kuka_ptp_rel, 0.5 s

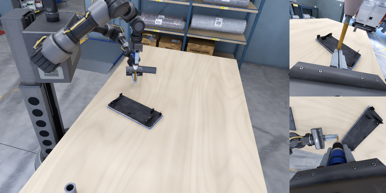R joints 130 -3 -119 97 -54 36 1, 481 0 1022, 0 0 -100, 17 -99 0, 35. L joints 65 39 -96 103 -7 20 -121, 480 10 865, 0 -98 -22, -100 0 0, 1. Torso joints 666. Base. Camera 402 -1124 1575, 11 80 -59, 99 -9 6

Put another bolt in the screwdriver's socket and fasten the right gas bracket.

R: GRIP(25.5)
L: PTP_REL {A1 -0.03, A2 -0.01, A3 0.02, A4 -0.10, A5 -0.01, A6 0.01, A7 0.02}
L: GRIP(14.0)
